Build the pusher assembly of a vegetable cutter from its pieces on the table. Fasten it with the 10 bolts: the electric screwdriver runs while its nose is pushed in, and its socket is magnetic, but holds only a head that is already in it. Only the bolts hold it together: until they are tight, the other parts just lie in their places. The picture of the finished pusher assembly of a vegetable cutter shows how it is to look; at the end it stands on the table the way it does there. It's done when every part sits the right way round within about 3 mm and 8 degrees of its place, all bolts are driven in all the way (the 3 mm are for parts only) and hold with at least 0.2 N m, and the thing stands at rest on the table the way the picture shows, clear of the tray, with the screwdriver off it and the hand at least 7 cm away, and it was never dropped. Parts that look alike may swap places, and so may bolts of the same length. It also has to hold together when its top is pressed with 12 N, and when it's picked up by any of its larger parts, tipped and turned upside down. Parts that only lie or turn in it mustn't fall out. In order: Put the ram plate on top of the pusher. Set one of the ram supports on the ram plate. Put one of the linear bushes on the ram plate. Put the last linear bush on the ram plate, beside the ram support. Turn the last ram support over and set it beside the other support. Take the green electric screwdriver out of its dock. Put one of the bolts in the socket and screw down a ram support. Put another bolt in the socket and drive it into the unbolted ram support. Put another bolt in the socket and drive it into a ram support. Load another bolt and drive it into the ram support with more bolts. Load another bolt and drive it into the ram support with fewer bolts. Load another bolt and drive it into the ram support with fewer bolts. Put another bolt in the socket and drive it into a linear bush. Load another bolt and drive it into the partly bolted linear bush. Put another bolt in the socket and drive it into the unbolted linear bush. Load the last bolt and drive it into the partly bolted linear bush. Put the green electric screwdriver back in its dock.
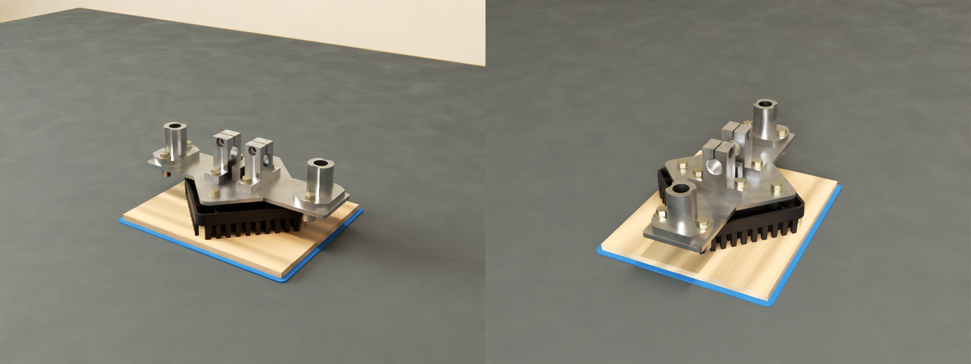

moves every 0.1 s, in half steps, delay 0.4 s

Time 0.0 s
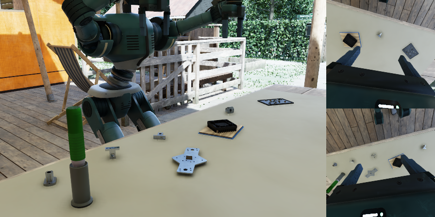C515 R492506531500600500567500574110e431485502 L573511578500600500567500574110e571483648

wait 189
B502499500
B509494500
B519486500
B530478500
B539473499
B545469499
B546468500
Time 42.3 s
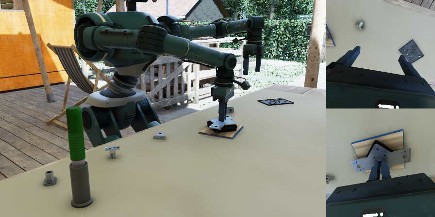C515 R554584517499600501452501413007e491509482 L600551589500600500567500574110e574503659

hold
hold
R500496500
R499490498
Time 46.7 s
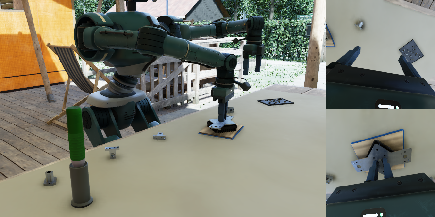C515 R554584517499600503451501413015e491510482 L600551589500600500567500574110e574503659

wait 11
R500502500
R498504501501500502500
hold
R500504500
R499504503
hold
hold
R496502502
R498502501
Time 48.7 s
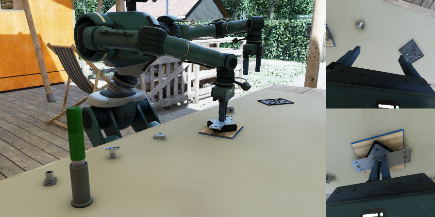C515 R554584517498600502451501413007e491510482 L600551589500600500567500574110e574503659

R500502500
hold
R500504500
R500506500
hold
R500508500
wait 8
R500508500500500500514
R500508500500500500508
hold
hold
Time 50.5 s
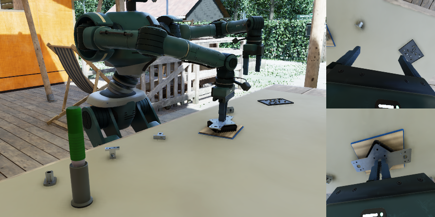C515 R554584517498600502451501413007e491510482 L600551589500600500567500574110e574503659

R499502498
R499498498
R500488500
R498478501
R499466503
R500454500
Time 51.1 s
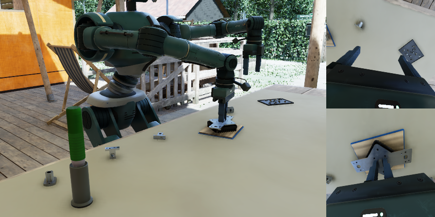C515 R554585517498600502451501413015e491510482 L600551589500600500567500574110e574503659

R502448499
R501448497
R501458497
R501472497
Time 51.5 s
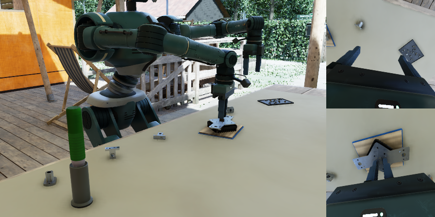C515 R554580517498600502451501413015e490508481 L600551589500600500567500574110e574503659

R499486498
hold
R500500500
hold
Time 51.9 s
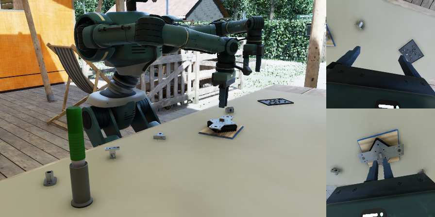C515 R554570517498600502451501413015e490503481 L600551589500600500567500574110e574503659

hold
hold
hold
hold
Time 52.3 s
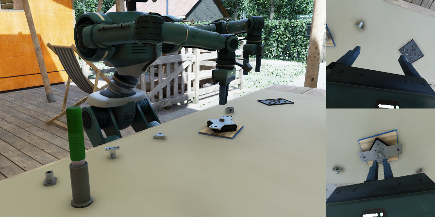C515 R554568516498600502451501413015e489502480 L600551589500600500567500574110e574503659

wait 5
R500504500
R500508500
R500520500
R500530500
R501538502
R501542502498500501500
R498540501
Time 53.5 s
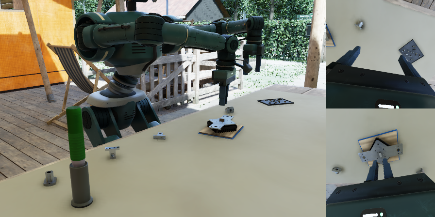C515 R554569517498600502451501413015e489502481 L600551589500600500567500574110e574503659

R498534501
R500528500
R500524500
R500518500
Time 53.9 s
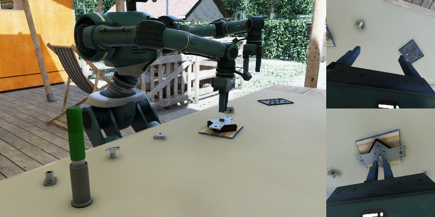C515 R554577517498600502451501413015e490506481 L600551589500600500567500574110e574503659

R500510500
R500504500
R500502500
hold
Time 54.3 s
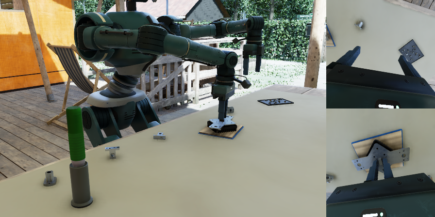C515 R554583517497600502451500413015e491509482 L600551589500600500567500574110e574503659

R500500500500500500485
hold
hold
hold
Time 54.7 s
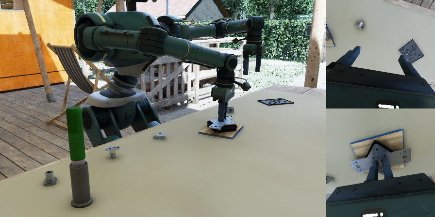C515 R554585517497600502451500413015e491510482 L600551589500600500567500574110e574503659

hold
hold
hold
hold
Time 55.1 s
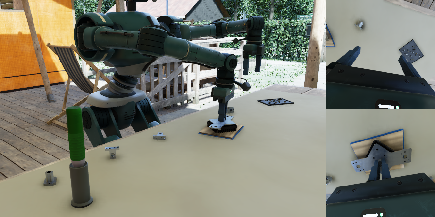C515 R554585517498600502451500413007e491510482 L600551589500600500567500574110e574503659

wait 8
R499500498
R499500498500498500500
R501500497
R502500499
R500502500
R499502503
hold
R498500501
hold
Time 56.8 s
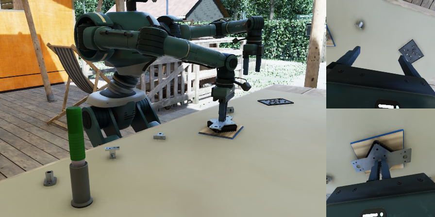C515 R554585517497600502451500413007e491510482 L600551589500600500567500574110e574503659

R500500500
hold
R502502499
hold
hold
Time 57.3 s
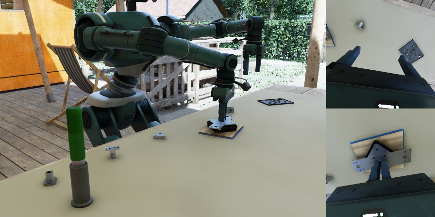C515 R554585517497600502451500413007e491510482 L600551589500600500567500574110e574503659

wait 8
R500502500500500500515
R500502500500500500508
R500502500
hold
hold
R500498500
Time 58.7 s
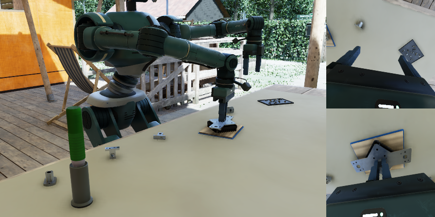C515 R554585517497600502451500413013e491511482 L600551589500600500567500574110e574503659

R500494500
R500482500
R500472500
R502458499
R502448499
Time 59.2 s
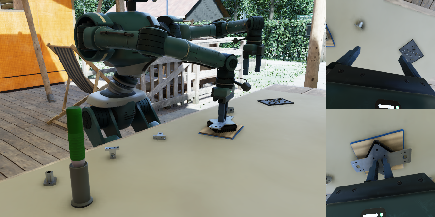C515 R554585517497600502451500413015e491510482 L600551589500600500567500574110e574503659

R501446497
R499452498
R500464500
R501478502
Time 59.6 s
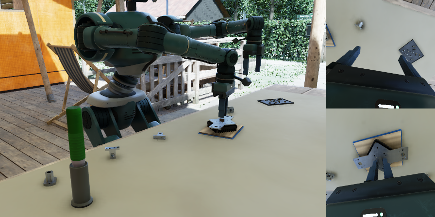C515 R554579517497600502452500413015e491507482 L600551589500600500567500574110e574503659

R501490502
hold
hold
hold
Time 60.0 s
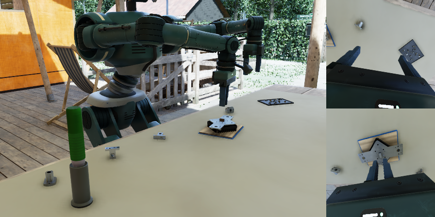C515 R554569516498600502451500413015e490502481 L600551589500600500567500574110e574503659

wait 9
R500506500
R500512500
R501524502
R503534501
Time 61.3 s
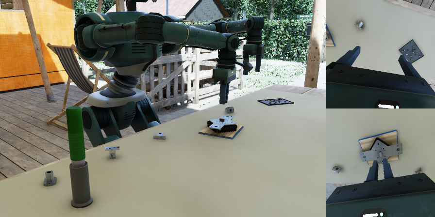C515 R554568517497600502452500413015e490502481 L600551589500600500567500574110e574503659

R503540501502502499500
R503542501
R500538500
R498536501
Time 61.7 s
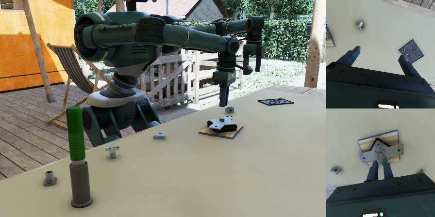C515 R554571517497600502452500413015e490503481 L600551589500600500567500574110e574503659

R498528501
R498522501
R498514501
R500508500
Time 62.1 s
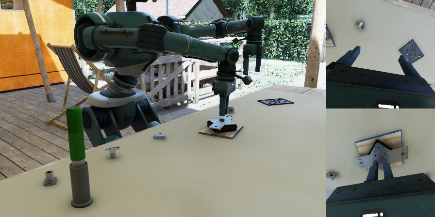C515 R555580517498600503451501413015e491508482 L600551589500600500567500574110e574503659

R500504500
hold
R500500500500500500485
hold
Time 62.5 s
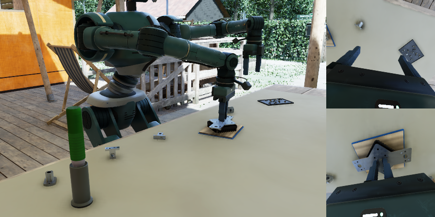C515 R554584517498600503451501413015e491510482 L600551589500600500567500574110e574503659

hold
hold
R501500502
hold
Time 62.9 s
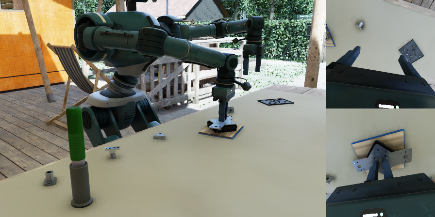C515 R554584517498600503451501413010e491511482 L600551589500600500567500574110e574503659

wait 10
R499502503
R498502501
R498504501
hold
R499504503
hold
hold
R497504504
R496504502
hold
R497504499501498502500
hold
R498504501
R496506502
hold
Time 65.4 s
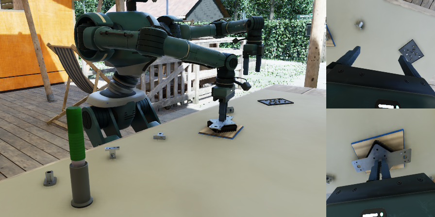C515 R554584517498600503451501413007e491511482 L600551589500600500567500574110e574503659

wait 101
R497508499
hold
R497508499500500500514
R498508501500500500508
hold
hold
R499502498
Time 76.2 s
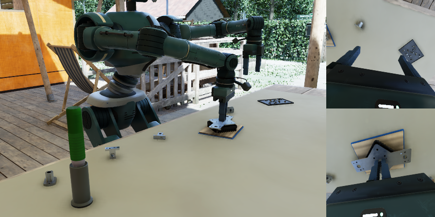C515 R554584517497600503451501413008e491511482 L600551589500600500567500574110e574503659

R499498498e500492500
R499490498
R499480498
R500466500
R501454502
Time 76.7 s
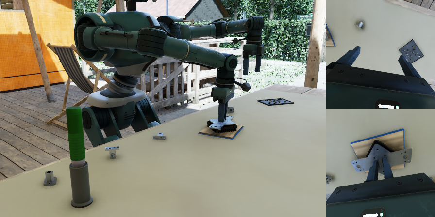C515 R554585517498600503451501413015e491511482 L600551589500600500567500574110e574503659

R501450502
R502450499
R501458497
R501470497
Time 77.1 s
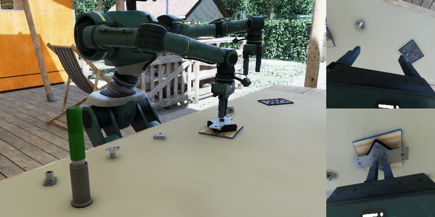C515 R554579517498600503451501413015e490508481 L600551589500600500567500574110e574502659

R500484500
R500494500
hold
hold
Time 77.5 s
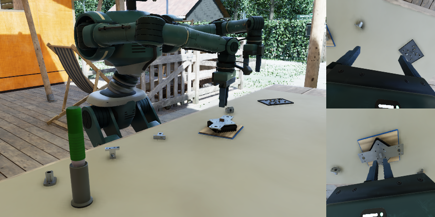C515 R554570517498600503451501413015e490503481 L600551589500600500567500574110e574502659

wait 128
B499499500
B491494500
B477486500
B465478500
B460475500
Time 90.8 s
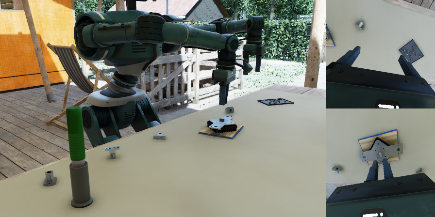C515 R554568517498600503451501413015e490502481 L600551589500600500567500574110e574502659

B464477501
B475484501
B489493500
R504502498
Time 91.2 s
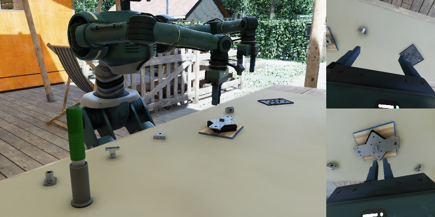C515 R545568518497600503451501413015e480502483 L591551591500600500567500574110e564502661

hold
hold
hold
hold
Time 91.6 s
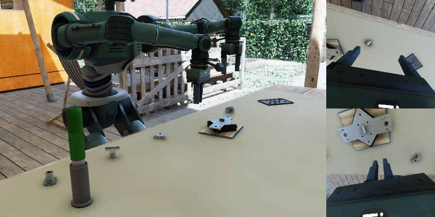C515 R531568521498600503451501413015e467502485 L577551593500600500567500574110e551502663

hold
hold
hold
hold
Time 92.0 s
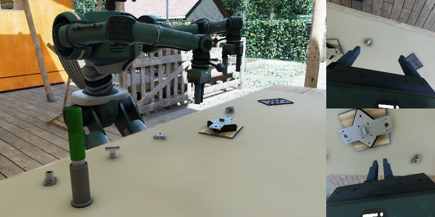C515 R532568521498600503451501413015e468502485 L578551593500600500567500574110e552502663

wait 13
R500500500500500500503
R497498499498496501500
R495498496498490501510
R489496492495480503500
R483492489491470505506
R477490485488458508500
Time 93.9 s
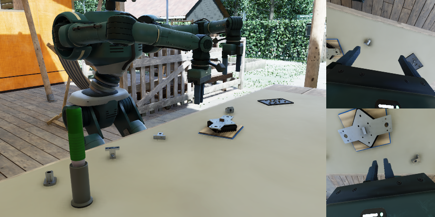C515 R532568521497600503452501413018e467502485 L578551593500600500567500574110e552502663

R471488479488448511500
R468488476487442514500
R465490475488438515500
R464494474488438520500
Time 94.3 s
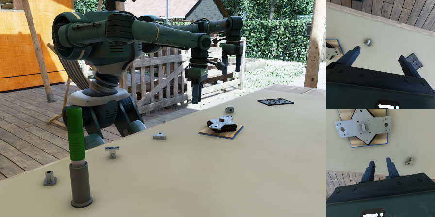C515 R529567519495600497468496406033e467500484 L578551593500600500567500574110e552502663

R465498471487438522500
R464502474490438525500
R464506474491438527500
R466518473492440529500
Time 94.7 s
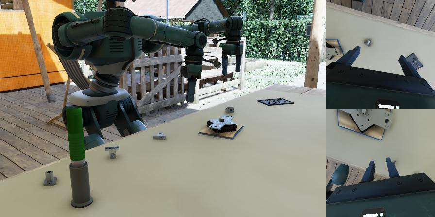C515 R522565514489598484512486402033e466497483 L578551593500600500567500574110e552502663

R465534475493442530500
R468548478495448530500
R471554479496454527500
R478546484497466520500
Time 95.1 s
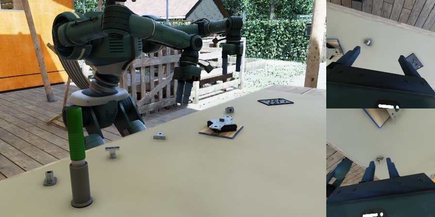C515 R514566508482594470556485419033e465495483 L578551593500600500567500574110e552502663

R486532489497480513500
R493516495499490507500
hold
hold
